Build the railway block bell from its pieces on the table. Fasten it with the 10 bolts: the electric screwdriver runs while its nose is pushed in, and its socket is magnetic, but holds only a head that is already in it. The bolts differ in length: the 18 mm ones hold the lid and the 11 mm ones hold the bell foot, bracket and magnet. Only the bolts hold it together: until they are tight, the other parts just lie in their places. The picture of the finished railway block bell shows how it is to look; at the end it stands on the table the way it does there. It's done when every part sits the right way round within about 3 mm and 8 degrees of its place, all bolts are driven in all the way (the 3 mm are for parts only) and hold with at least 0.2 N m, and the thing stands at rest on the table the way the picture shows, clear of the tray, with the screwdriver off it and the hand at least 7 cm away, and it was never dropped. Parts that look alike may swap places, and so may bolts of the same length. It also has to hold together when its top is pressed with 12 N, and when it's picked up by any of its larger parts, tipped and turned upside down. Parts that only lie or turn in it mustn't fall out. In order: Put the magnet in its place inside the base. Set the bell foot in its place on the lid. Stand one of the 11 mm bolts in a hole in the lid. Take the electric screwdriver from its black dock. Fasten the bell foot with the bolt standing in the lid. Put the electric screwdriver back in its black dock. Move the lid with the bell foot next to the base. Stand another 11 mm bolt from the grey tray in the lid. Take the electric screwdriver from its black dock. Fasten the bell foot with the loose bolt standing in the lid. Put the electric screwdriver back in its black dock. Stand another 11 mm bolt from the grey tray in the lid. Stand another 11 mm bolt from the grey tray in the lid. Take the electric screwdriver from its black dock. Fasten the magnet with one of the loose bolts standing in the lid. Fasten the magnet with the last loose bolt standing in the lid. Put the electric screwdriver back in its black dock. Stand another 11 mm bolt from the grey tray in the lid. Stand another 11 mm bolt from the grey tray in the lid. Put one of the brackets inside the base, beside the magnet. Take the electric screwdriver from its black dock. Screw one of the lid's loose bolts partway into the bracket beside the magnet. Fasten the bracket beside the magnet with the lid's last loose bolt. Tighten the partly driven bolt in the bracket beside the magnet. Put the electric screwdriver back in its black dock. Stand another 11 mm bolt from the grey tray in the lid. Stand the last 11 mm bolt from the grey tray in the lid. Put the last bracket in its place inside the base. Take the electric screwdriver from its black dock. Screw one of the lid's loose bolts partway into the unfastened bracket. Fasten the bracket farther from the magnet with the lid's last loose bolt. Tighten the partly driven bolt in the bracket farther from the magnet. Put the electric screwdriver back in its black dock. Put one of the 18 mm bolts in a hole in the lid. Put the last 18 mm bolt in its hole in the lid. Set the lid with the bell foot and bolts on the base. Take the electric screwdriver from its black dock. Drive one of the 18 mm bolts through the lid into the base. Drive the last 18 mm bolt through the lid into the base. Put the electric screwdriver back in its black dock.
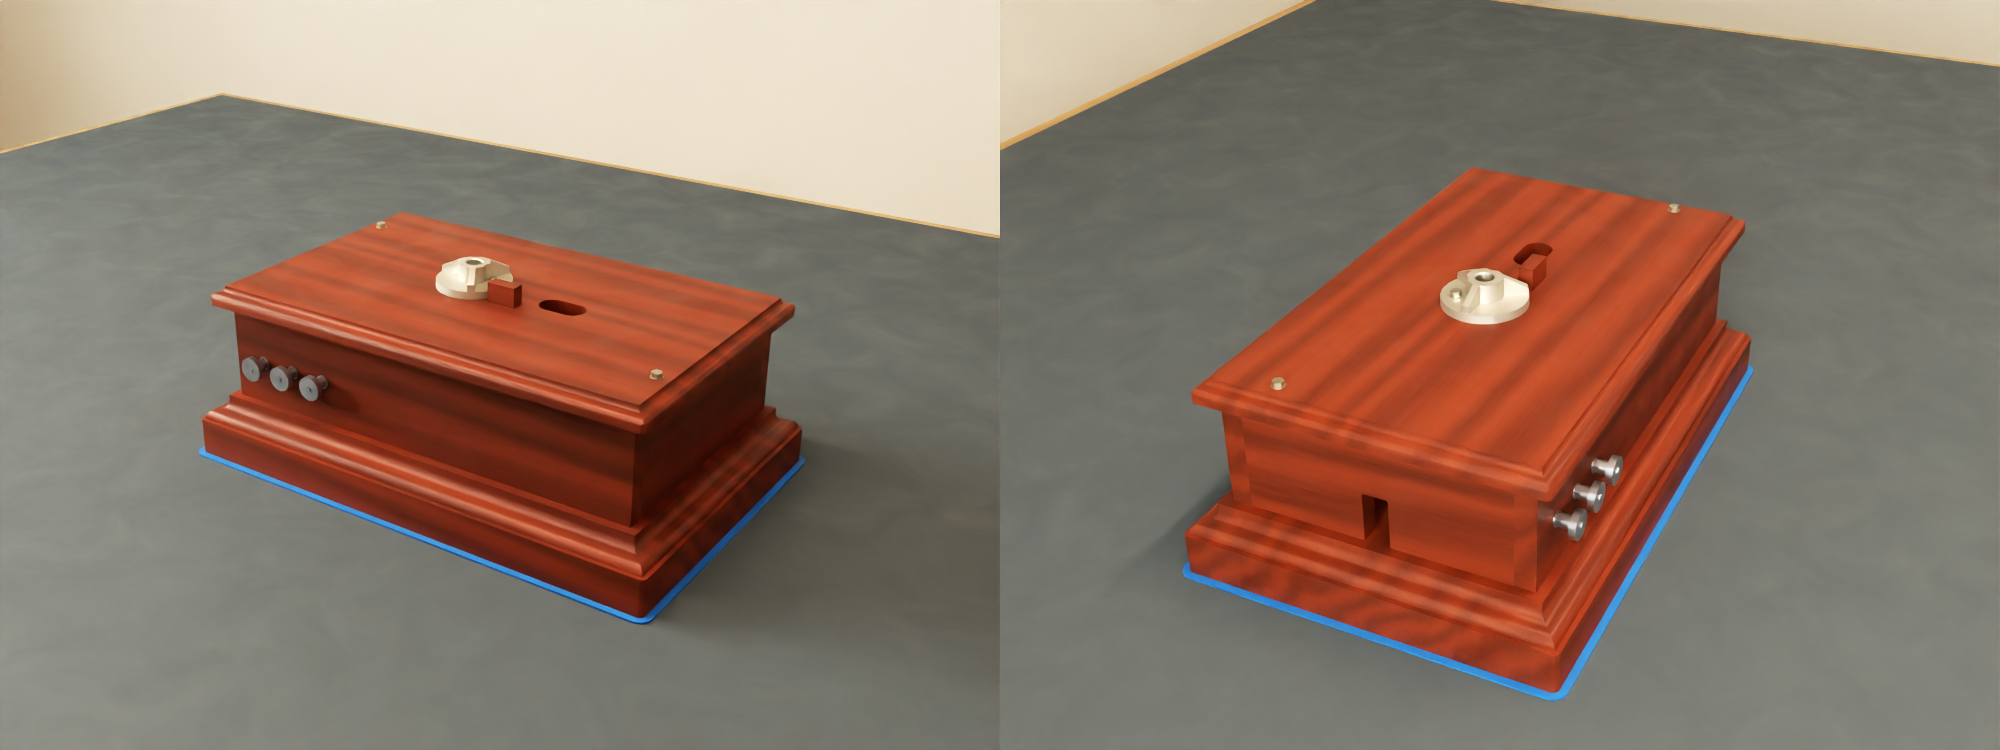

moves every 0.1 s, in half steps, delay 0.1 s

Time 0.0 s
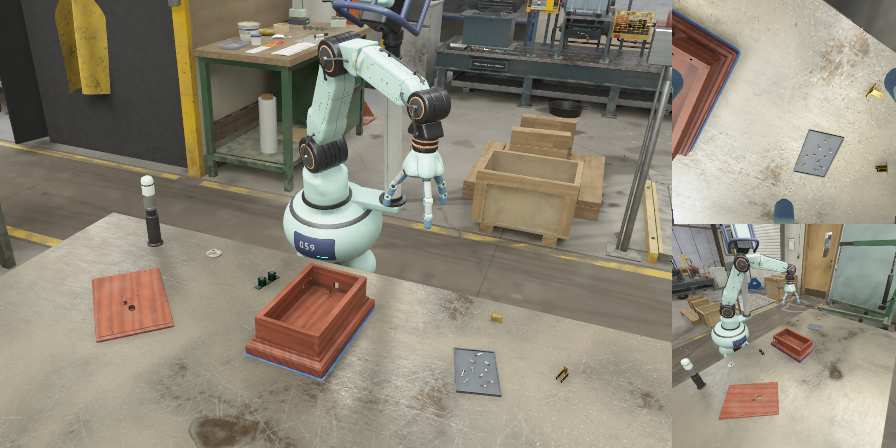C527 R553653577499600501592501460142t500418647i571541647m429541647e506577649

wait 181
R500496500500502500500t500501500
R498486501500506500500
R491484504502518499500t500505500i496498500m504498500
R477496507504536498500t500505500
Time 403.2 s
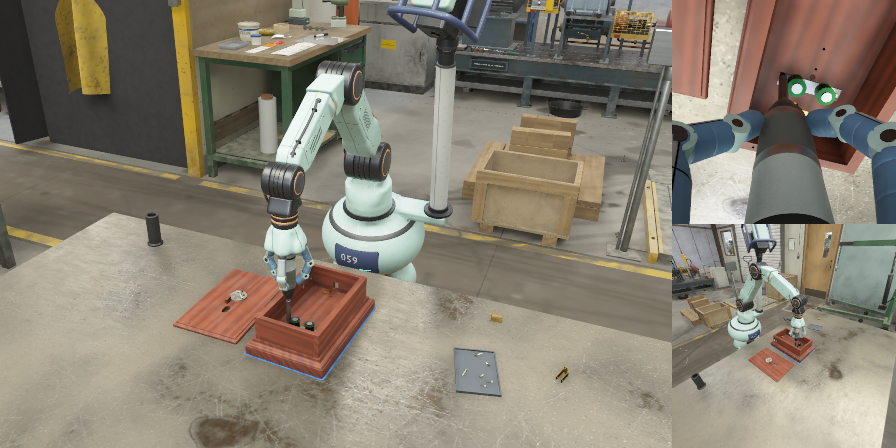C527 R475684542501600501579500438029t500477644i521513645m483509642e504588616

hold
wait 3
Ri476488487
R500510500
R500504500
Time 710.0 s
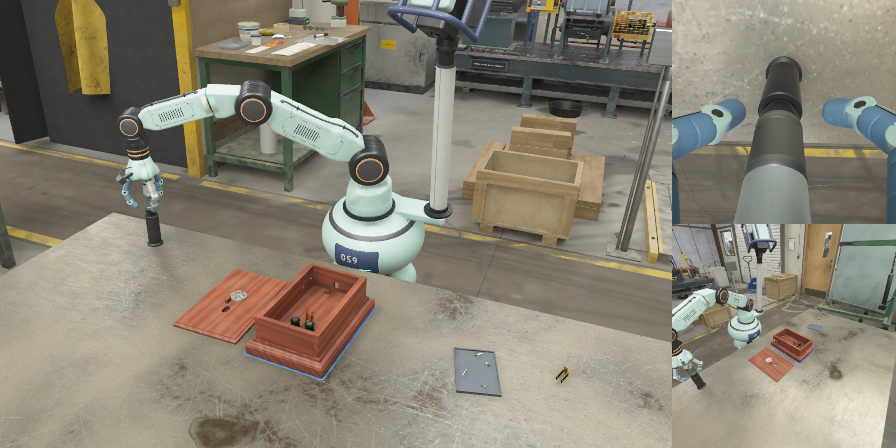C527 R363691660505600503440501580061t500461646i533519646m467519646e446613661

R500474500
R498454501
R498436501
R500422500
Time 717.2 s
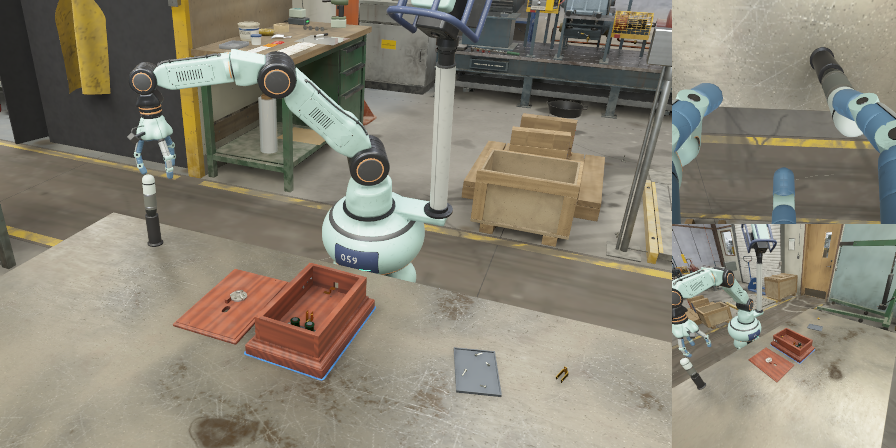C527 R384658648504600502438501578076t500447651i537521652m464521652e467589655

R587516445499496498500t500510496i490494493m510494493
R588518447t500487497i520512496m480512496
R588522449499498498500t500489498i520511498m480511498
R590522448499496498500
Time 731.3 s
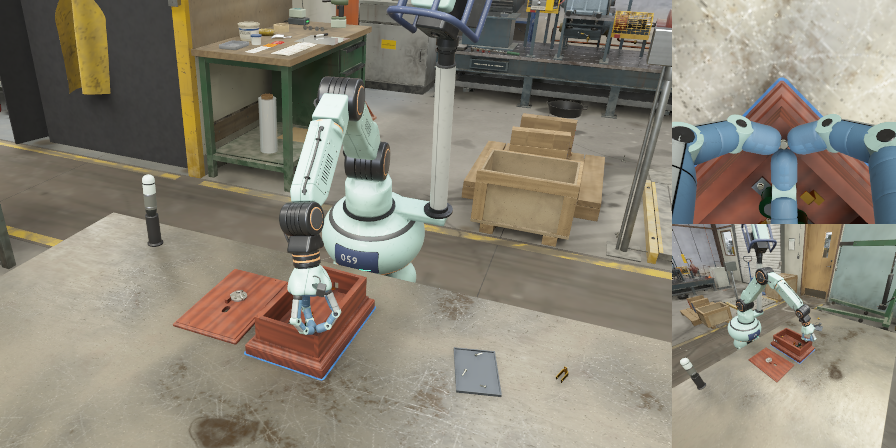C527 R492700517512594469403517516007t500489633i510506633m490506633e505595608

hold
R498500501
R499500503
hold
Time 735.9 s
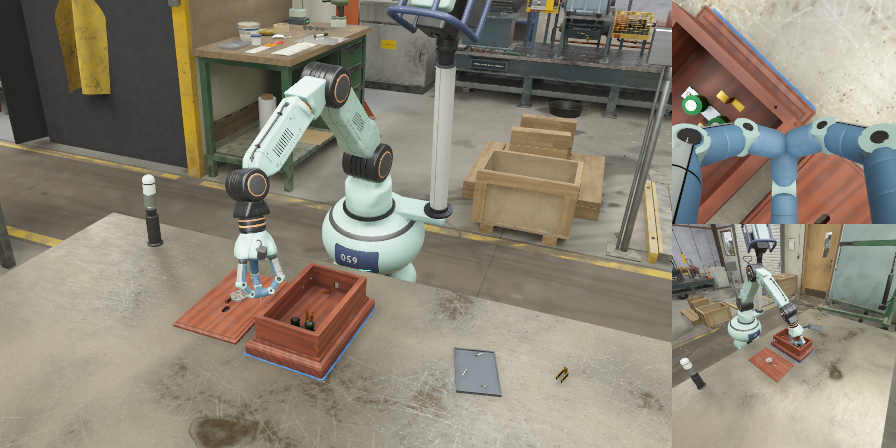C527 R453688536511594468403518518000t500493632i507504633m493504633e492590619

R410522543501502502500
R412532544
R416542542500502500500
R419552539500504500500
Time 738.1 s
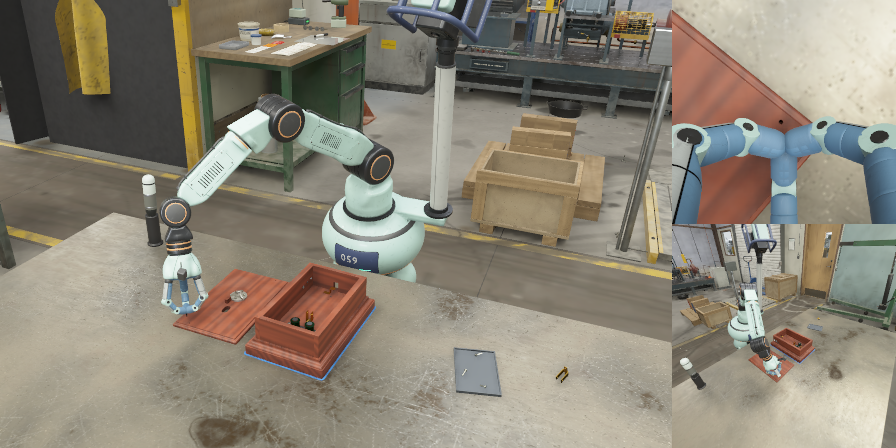C527 R412716556509594467404517522000t500493632i507504633m493504633e466611619

R503506496
R504510491502500499500
R504510489
R504510491
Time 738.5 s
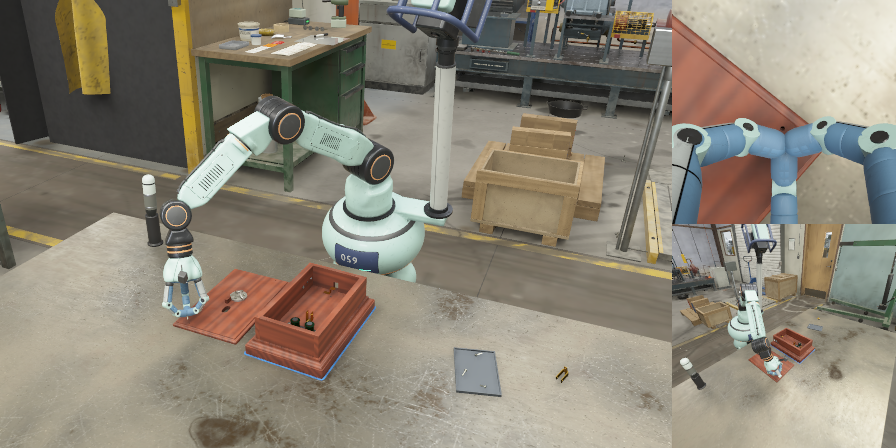C527 R413718554510594468404517522000t500493632i507504633m493504633e466613618

R503508496
R502506499
hold
hold
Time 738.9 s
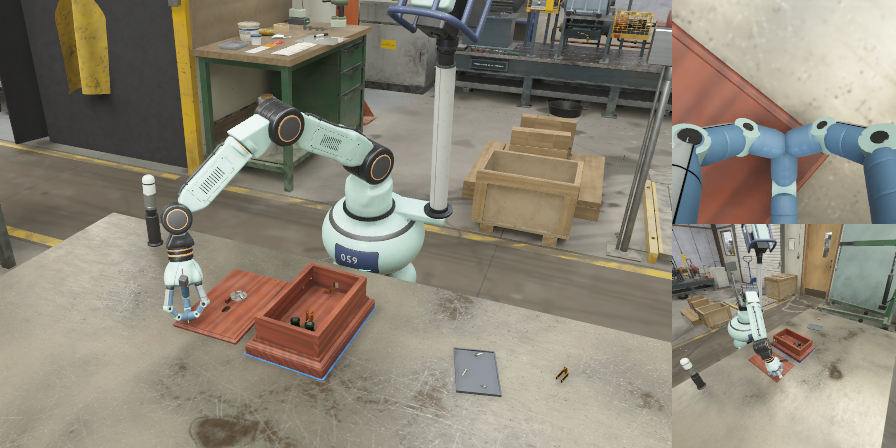C527 R413719554510594468404517522000t500493632i507504633m493504633e466613618

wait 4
R498500501
hold
R500502500
R500504500
R500506500
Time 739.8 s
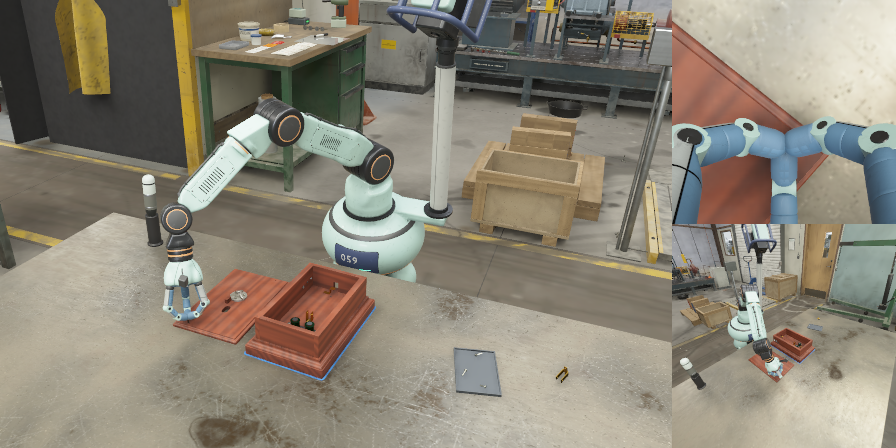C527 R413720554510594468404517522000t500493632i507504633m493504633e466614618

hold
R501506502
R500504500
R500504500
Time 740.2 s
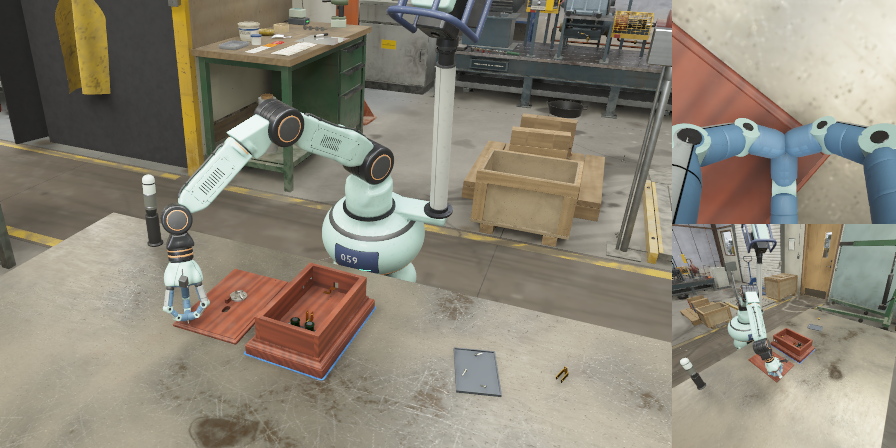C527 R413720554510594468404517522000t500493632i507504633m494504633e466614618

hold
hold
hold
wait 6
R502502499
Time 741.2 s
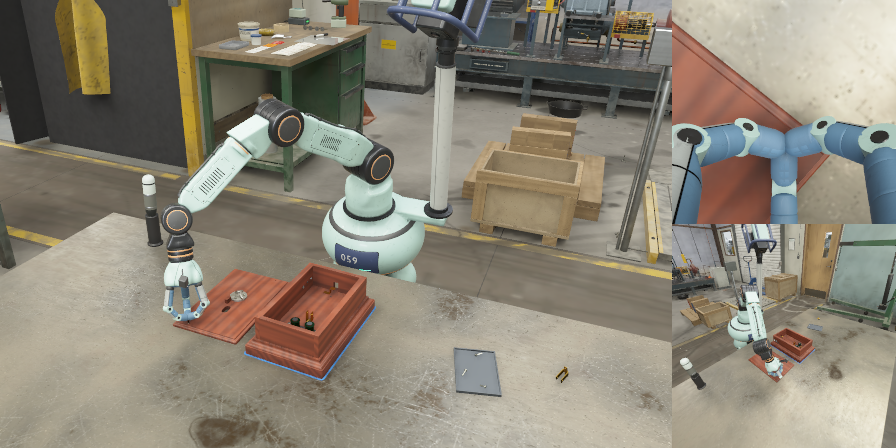C527 R413720554510594468404517522000t500493632i507504633m493504633e466614618

hold
R502504499
R503504501
R504502503
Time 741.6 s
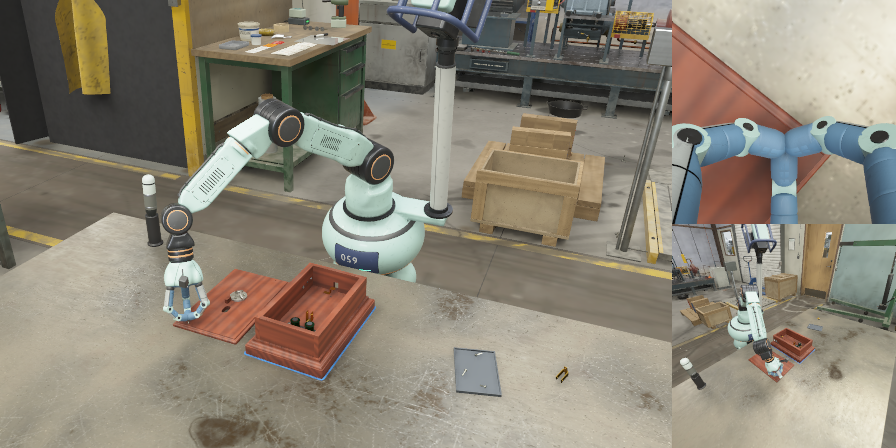C527 R413720554510594468404517522000t500493632i507504633m494504633e466613618

R501502502
R496500502
R496502502
R496502500
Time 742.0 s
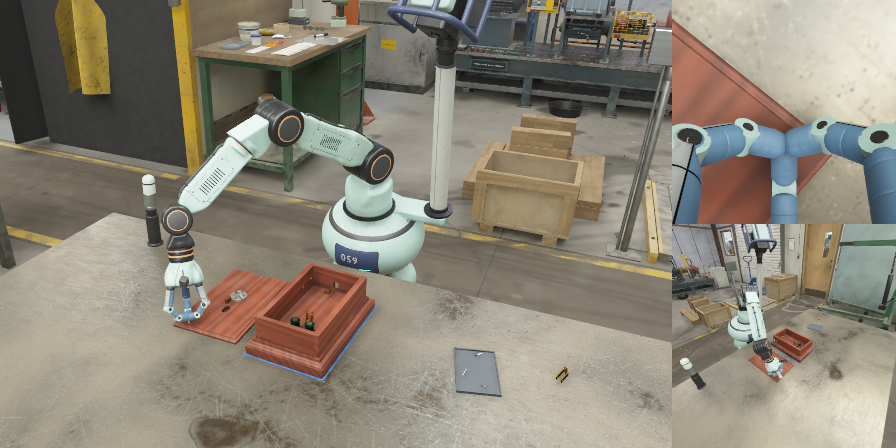C527 R413720554510594468404517522000t500493632i507504633m493504633e466614618

R496502497
R498502496m508495494
R500504496t500506496m508495493
R503504496i493496494
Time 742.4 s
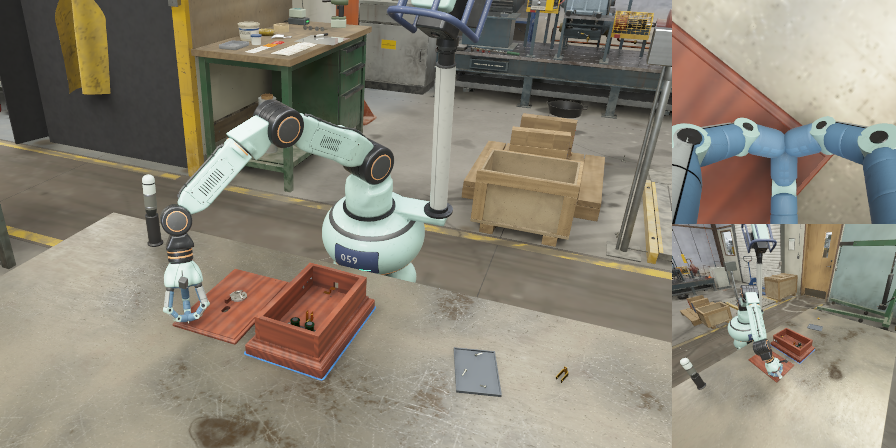C527 R413721554510594468404518522000t500493633i507504633m493504633e466614618

hold
R504502498i493496495m508496494
R504502500
R504502503
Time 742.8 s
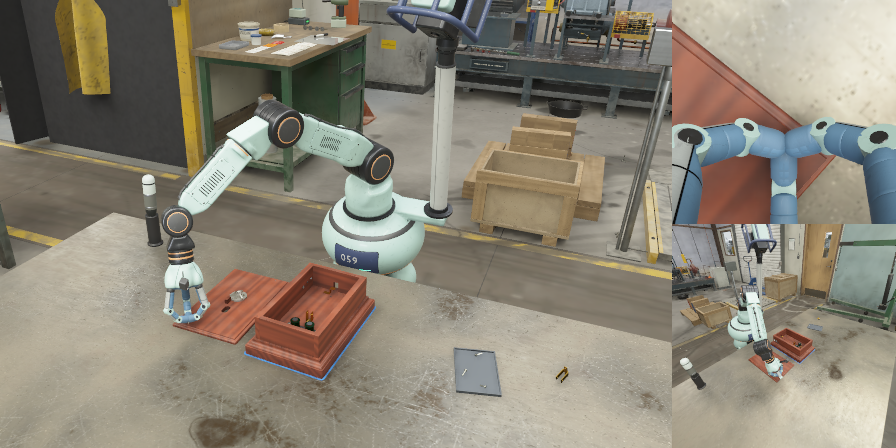C527 R414721554510594468404517522000t500493632i507504633m493504633e466614617

R500504504m508495493
hold
R497504504
R498504501
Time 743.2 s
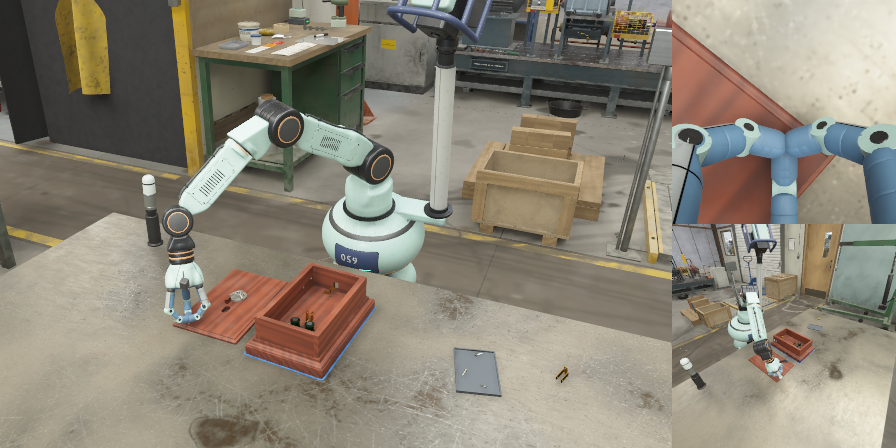C527 R413721554510594468404517522000t500493632i507504633m494504633e466614618

hold
hold
R500502500
hold
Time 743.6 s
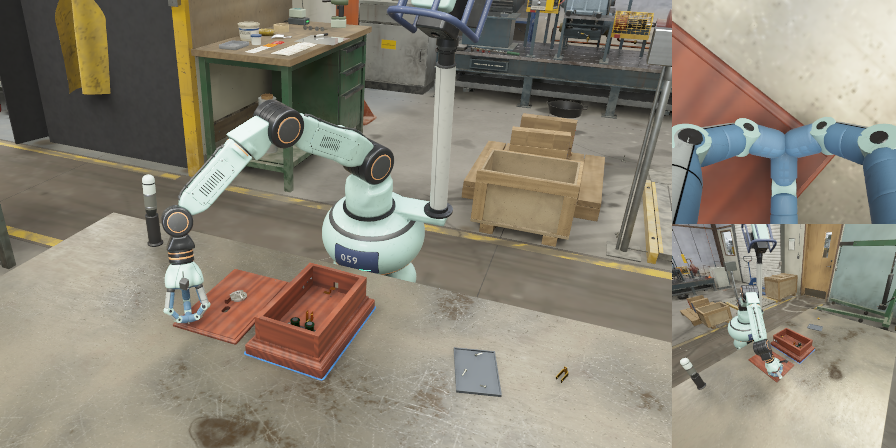C527 R413721554510594468404517522000t500493632i507504633m493504633e466614617

R500504500
hold
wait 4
Rt500503498i495497497m505497496
Rt500501499i499499499m501499499
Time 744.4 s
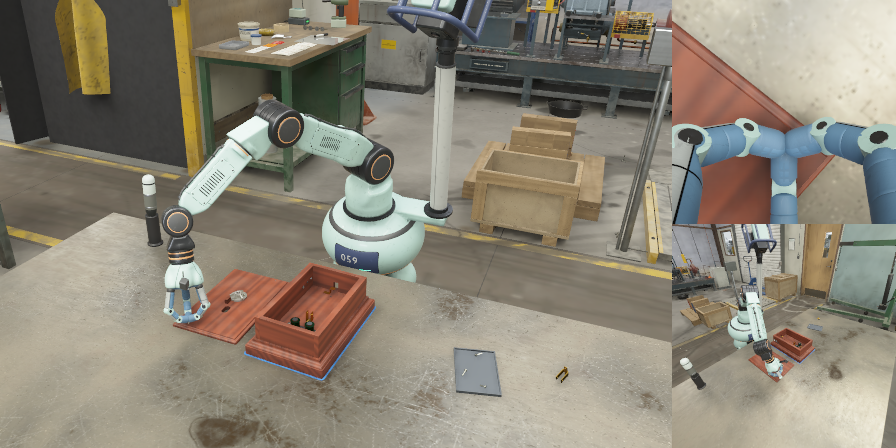C527 R413721554510594468404517522000t500493632i507504633m493504633e466614617

Rt500498500i501501500m499501500
Rt500496500i503502500m496502500
Rt500493500i506504500m494504500
Rt500494500i506503500m493504500
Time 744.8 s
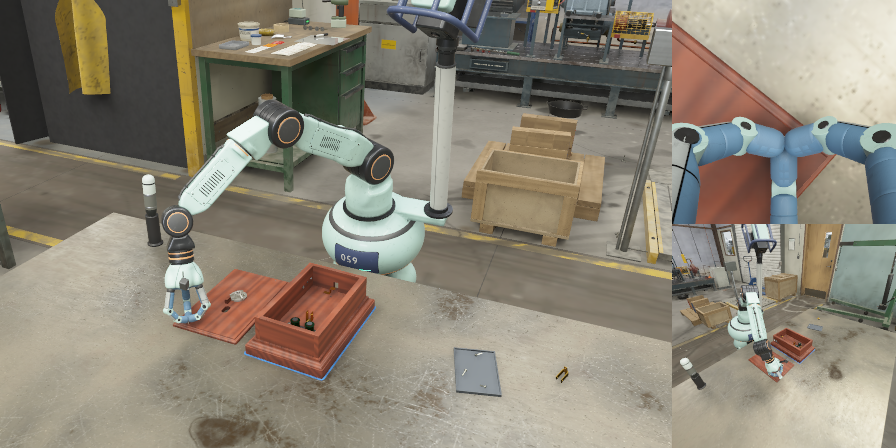C527 R413721554510594468404517522004t500489632i509506632m493504632e466614617

Ri503501500m492505501
Rt500499500
R498502501t500496500i503502500m489506502
R498500501m489506503
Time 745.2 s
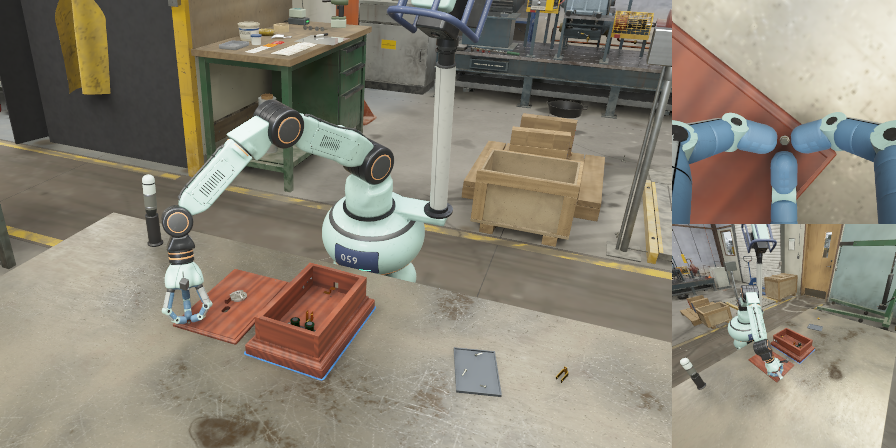C527 R413721554510594468404517522013t500485632i513507632m488507631e466614617

R499498503m490506503
R499498503500500500500
hold
R500502500m498502502
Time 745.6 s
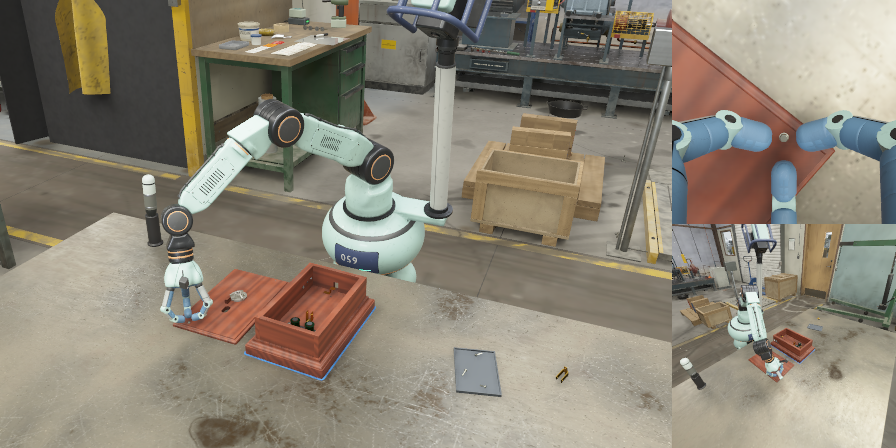C527 R413720554509594468404517522023t500482632i516509632m480511634e466614618

Rm499501502
Rm500500502
Rm501500501
Rm502499500
Rm502499500
Rm503498500
hold
Rm503498500
hold
Rm502499499
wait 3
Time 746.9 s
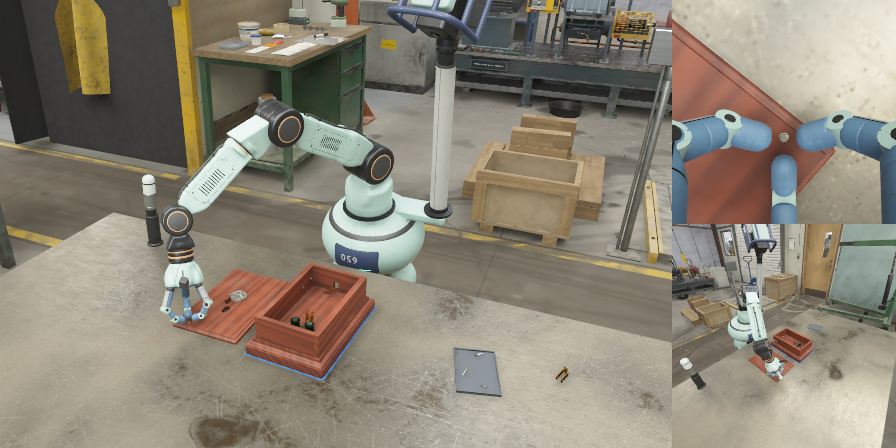C527 R413721554510594468404517522020t500482632i516509632m485509632e466614618

hold
hold
Rm499500500
hold
Rm499501500
hold
hold
Rm499501500
hold
hold
hold
hold
hold
Rm499501501
hold
hold
Rm499500501
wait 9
R502498499
R507484496500498500500
R516470492501496502500
R538460487502494504500
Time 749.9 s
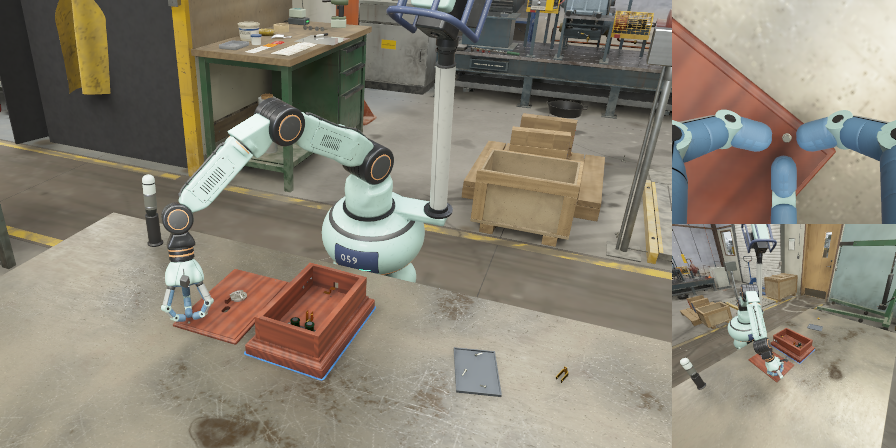C527 R415717553509595469404517521020t500482632i516509632m484509633e468611618

R561454483502492504500m500500499
R576450477503492505500
R583452474503490505500t500505500i496497500m505497499
R588454474503490505500m504498500
